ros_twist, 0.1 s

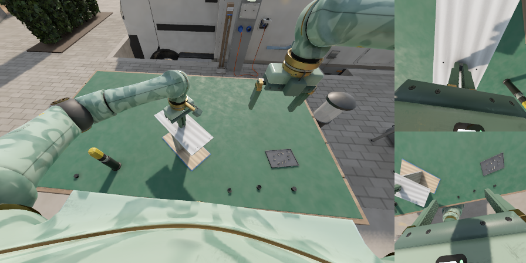R 418 -193 381, 0 0 -100, 1 -100 0, 110. L 450 106 208, 0 0 -100, -74 68 0, 7. Base. Head 5 57. Camera 113 6 676, 54 5 -84, 9 -100 0

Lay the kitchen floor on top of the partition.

right_twist: {linear: {x: 0.003, y: -0.030, z: -0.040}, angular: {x: 0.00, y: 0.00, z: 0.17}}
right_gripper: {position: 0.110}
left_twist: {linear: {x: 0.000, y: 0.000, z: 0.000}, angular: {x: 0.00, y: 0.00, z: 0.00}}
left_gripper: {position: 0.000}
cmd_vel: {linear: {x: 0.000, y: 0.000}, angular: {z: 0.00}}
head: {pan: 0.00, tilt: 0.00}
